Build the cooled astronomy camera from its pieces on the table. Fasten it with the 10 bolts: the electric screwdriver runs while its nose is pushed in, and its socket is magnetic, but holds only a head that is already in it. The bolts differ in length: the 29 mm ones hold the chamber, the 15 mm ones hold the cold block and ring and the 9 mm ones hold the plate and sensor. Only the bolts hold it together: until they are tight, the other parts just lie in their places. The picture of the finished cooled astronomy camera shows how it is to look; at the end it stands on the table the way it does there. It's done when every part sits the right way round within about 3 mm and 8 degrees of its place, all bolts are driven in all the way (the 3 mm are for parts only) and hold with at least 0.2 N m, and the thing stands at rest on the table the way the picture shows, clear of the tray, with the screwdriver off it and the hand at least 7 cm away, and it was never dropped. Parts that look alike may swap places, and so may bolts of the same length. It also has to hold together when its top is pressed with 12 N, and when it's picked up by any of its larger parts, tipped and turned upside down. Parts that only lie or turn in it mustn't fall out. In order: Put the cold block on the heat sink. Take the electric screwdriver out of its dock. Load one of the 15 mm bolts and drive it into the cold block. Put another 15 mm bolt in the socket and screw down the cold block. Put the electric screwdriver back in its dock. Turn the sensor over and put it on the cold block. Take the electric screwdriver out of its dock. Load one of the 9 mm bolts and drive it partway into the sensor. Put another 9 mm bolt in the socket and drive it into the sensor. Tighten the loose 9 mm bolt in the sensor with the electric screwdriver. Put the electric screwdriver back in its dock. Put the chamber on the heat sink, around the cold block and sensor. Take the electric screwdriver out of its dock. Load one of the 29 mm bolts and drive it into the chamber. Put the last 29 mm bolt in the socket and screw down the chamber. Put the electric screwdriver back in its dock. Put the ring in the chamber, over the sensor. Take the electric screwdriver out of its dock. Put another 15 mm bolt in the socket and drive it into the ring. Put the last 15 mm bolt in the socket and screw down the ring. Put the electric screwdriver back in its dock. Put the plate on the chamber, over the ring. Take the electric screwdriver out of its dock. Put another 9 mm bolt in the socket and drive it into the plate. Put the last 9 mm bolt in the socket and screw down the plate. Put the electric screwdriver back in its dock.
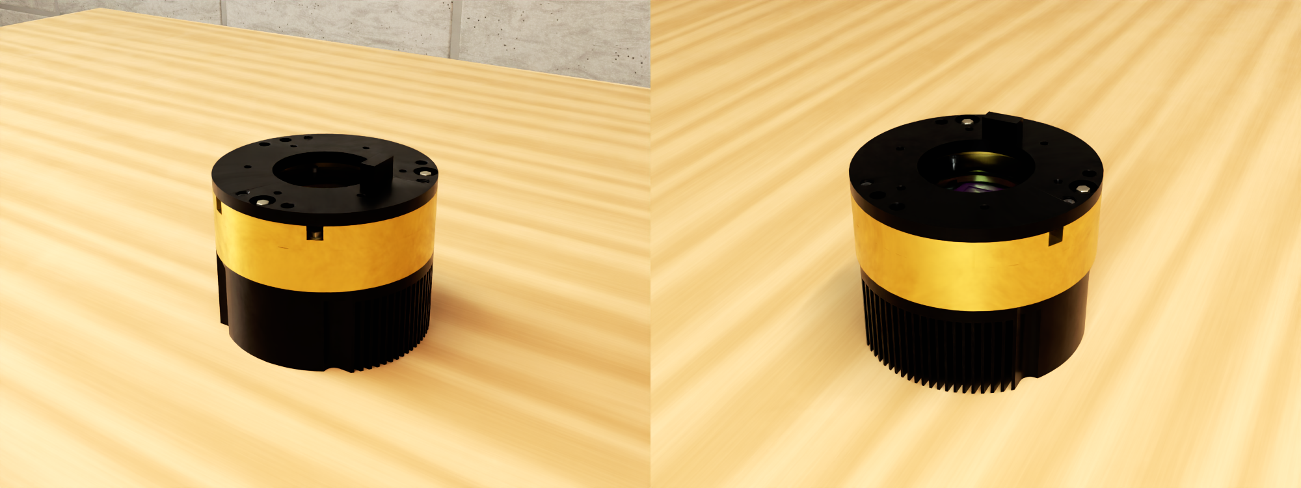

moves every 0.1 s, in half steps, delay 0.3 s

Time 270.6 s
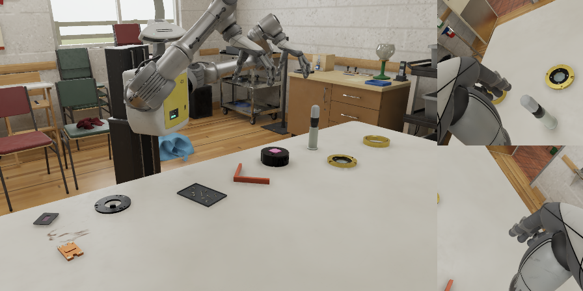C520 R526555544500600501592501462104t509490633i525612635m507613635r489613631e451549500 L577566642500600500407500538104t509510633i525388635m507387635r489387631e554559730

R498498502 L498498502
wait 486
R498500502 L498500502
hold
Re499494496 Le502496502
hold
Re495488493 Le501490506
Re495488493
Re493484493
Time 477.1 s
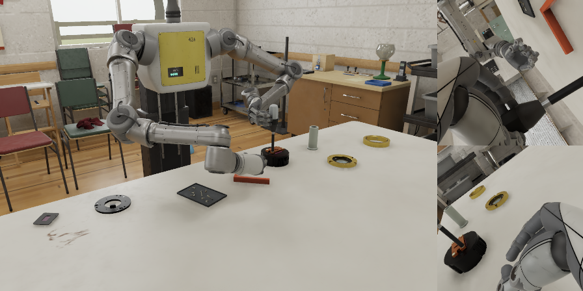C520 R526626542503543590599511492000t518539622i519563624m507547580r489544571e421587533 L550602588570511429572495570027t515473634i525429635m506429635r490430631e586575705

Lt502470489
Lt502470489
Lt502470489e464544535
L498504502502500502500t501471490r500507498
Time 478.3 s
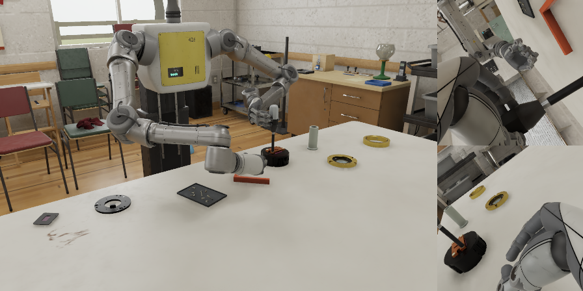C520 R526626542503543590599510492000t518539622i519563624m507547580r489544571e421587533 L550602588570512429572495570027t515473634i525429635m506430635r490430631e582580710

Lt502469489
Lt502469489
Lt502469489e466536525
Lt502469489
Lt502469489r500505498
L498502502t502469489
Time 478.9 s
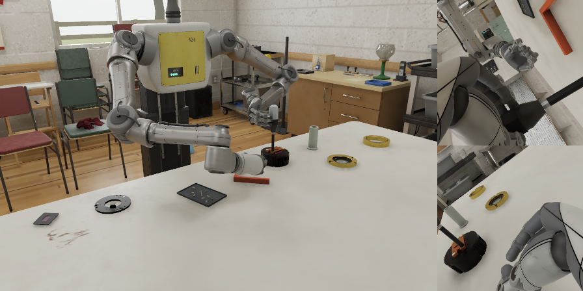C520 R526627541503543590599511492000t518539622i519563624m507547580r489544571e421587533 L550602588570512429572495570027t515473634i525429635m506430635r489430632e579582711

L500500500t502469489
L500494502t502469489r500504499
L498488502t502469489
L498484502t502469489
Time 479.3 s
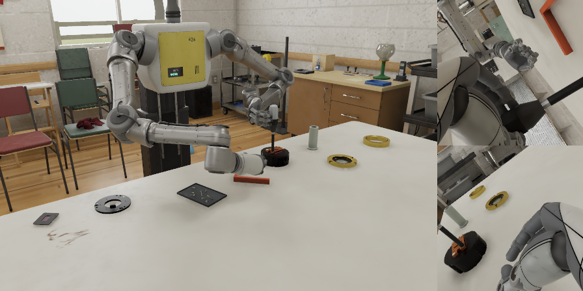C520 R526626542503543590599511492000t518539622i519563624m507547580r489544571e421587533 L550602588570512429572495570027t515473634i525429635m506430635r489430631e578584713

L498476502t502469490
L498472502t501470490
L496476501t501470490
L496482501t502469490
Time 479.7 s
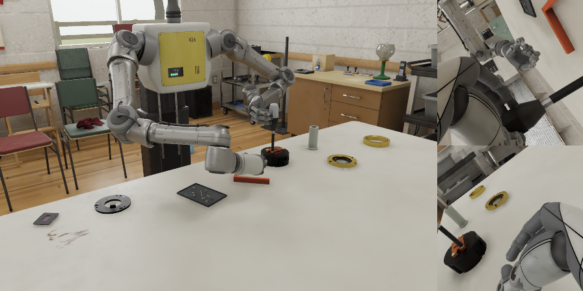C520 R526627541503543590599511492000t518539622i519563624m507547580r489544571e421587533 L550600588570513429572495570027t515473634i525429635m506429635r490430631e578583713

L498490502t502469490
Lt502469490
Lt502469490
Lt502469489
